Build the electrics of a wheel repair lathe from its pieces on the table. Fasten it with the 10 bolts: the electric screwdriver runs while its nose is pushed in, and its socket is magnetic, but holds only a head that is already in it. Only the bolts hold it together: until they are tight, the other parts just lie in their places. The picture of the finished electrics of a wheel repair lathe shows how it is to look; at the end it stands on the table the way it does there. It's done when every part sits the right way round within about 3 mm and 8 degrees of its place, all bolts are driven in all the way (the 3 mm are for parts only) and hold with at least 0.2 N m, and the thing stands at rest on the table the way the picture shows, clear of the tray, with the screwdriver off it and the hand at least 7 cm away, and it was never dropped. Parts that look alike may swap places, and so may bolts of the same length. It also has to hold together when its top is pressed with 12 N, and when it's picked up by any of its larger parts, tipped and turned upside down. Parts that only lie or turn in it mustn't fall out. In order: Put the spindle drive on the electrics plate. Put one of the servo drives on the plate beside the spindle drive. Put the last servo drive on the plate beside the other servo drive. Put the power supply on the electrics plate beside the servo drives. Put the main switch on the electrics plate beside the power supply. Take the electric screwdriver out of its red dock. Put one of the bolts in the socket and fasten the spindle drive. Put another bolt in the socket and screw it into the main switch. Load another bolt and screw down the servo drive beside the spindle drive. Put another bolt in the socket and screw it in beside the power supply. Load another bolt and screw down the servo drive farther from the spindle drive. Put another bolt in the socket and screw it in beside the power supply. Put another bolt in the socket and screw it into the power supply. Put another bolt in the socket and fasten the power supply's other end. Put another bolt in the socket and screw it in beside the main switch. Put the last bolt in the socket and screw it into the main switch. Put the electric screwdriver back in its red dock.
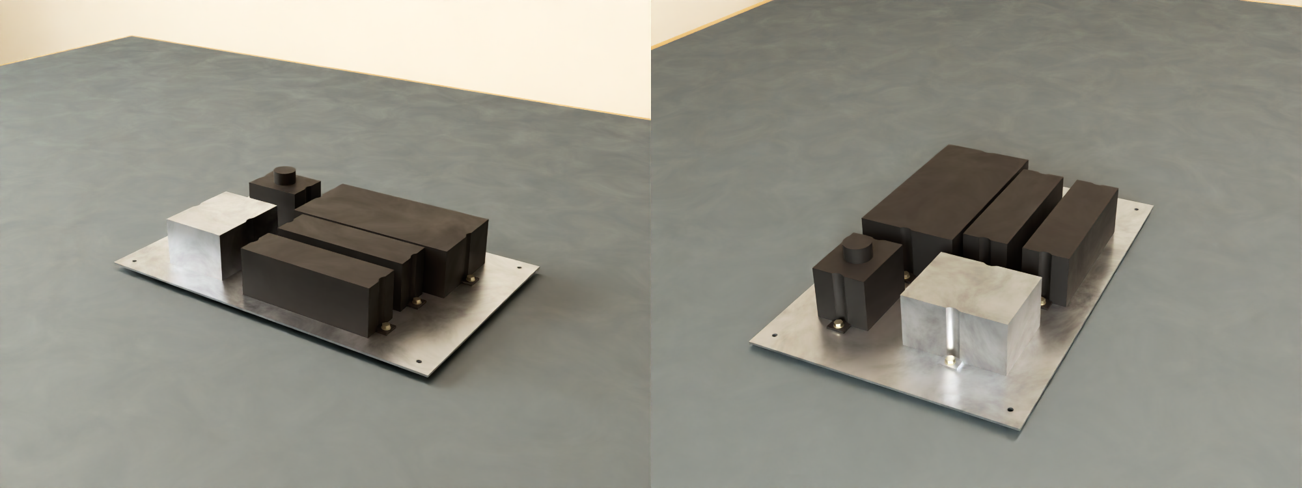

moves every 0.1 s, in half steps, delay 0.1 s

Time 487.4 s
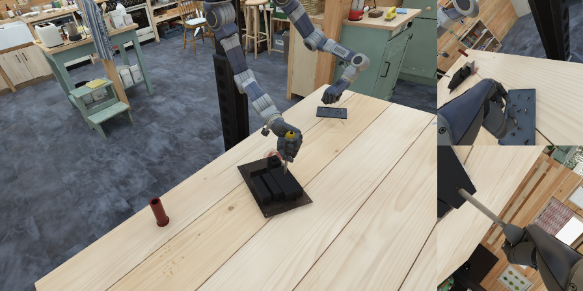C538 R539644408469518407594519473000t536565602i520537572m505534571r491529566l479529566e516635537 L626687551501600500597499525003t518466606i518439608m506457574r490460566l479461560e618625620

hold
Rm500510488
hold
Ri500505479
R498496503501502498500
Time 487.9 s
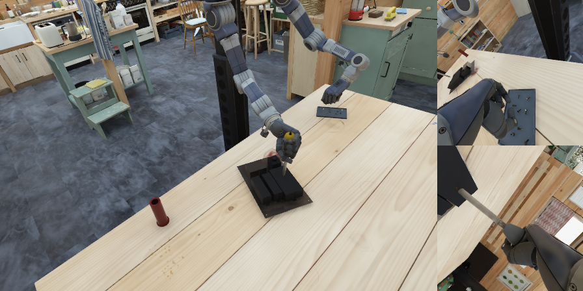C538 R538644407469517407594519472000t536565602i520537572m506534571r492530566l479529566e515635536 L626687551501600500597499525003t518466606i518439608m506457574r490460566l479461560e618625620

Rr498514491
R499498502
hold
Rt498504497
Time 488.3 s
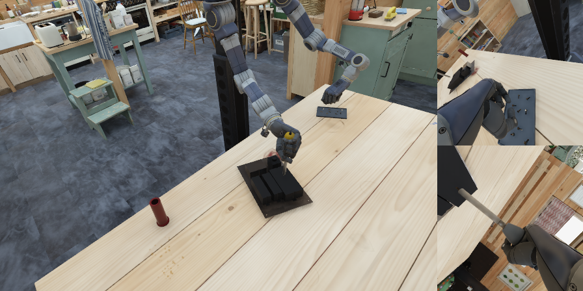C538 R538644407468518407594519471000t536565601i520537572m506534571r492529566l479529566e516635537 L626687551501600500597499525003t518466606i518439608m506457574r490460566l479461560e618625620

R499496502
Rm500509487r497513491
hold
hold
hold
Rt498504498
hold
hold
Rl498509479
hold
Rr498514492
hold
Rl499509479
Rt499504498r499514491
hold
hold
Rm499510487
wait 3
Rt498505497
Rr498513491
hold
R503498492l499509478
R509498475
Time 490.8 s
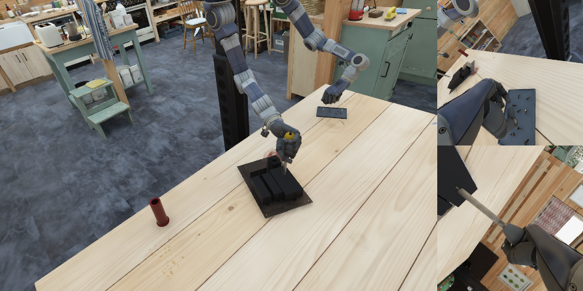C538 R538644407468518407594519471000t536565602i520537572m505534571r491529566l479529566e516635536 L626687551501600500597499525003t518466606i518439608m506457574r490460566l479461560e618625620

R515496459
R520496448e522474448
R522496445
R523498446r498514491
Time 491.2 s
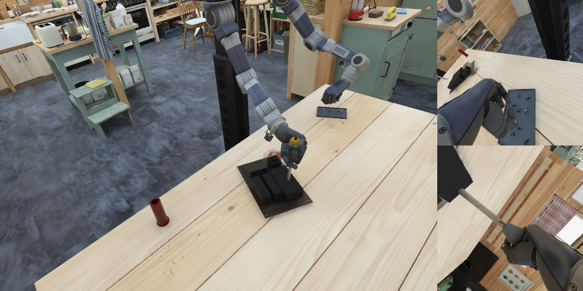C538 R542644397468518407594519471000t536565602i520537572m505534571r491529566l479529566e520630525 L626687551501600500597499525003t518466606i518439608m506457574r490460566l479461560e618625620

R518504457
R508514477
R503526492501498498500
R499532502
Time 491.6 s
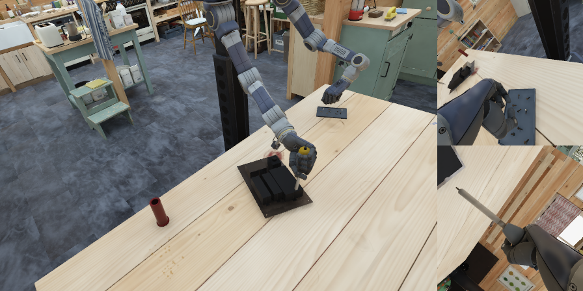C538 R545647388468518407594518471000t536565602i520537572m505534571r491529566l479529566e519626518 L627687551501600500597499525003t518466606i518439608m506457574r490460566l479461560e618625620

R497532505
R497530508
R500524507
R500518507
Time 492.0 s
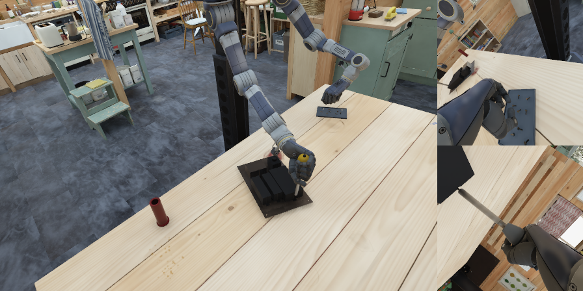C538 R545654389469518407594518472000t536565602i520537572m505534571r491529566l479529566e514627517 L626687551501600500597499525003t518466606i518439608m506457574r490460566l479461560e618625620

R497512508m500510487r497514491
R497512512
R495510511
R497508508
